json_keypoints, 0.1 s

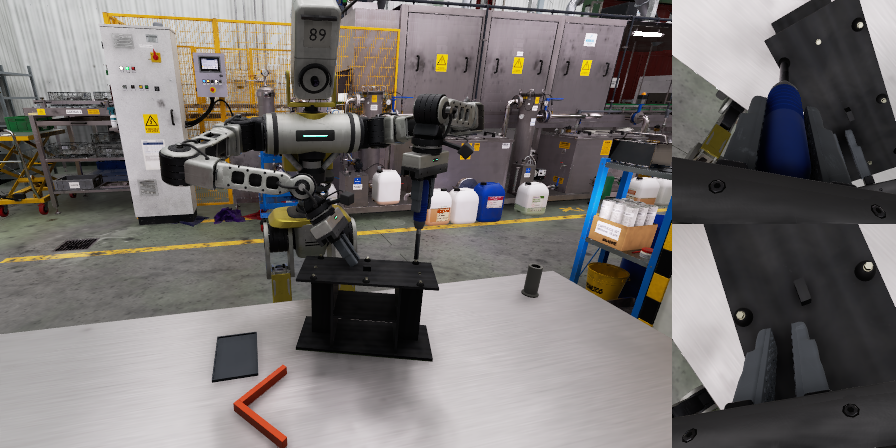R 454 29 205, 28 52 -81, 88 -47 0, 14. L 480 181 339, -2 0 -100, 49 -87 -1, 29. Base. Camera 1197 -186 570, -92 21 -34, 22 97 1
{"right": {"points": [421.1, -33.2, 302.1, 439.1, 37.3, 205.2, 469.3, 21.4, 205.2]}, "left": {"points": [482.3, 180.9, 458.9, 492.5, 159.3, 338.7, 468.5, 202.1, 339.0]}, "base": [0.0, 0.0, 0.000]}

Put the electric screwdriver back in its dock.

{"right": {"points": [421.2, -33.1, 299.4, 439.0, 37.2, 202.3, 469.3, 21.2, 202.3]}, "left": {"points": [482.2, 180.9, 480.3, 485.4, 171.6, 360.2, 475.4, 189.4, 360.3]}}
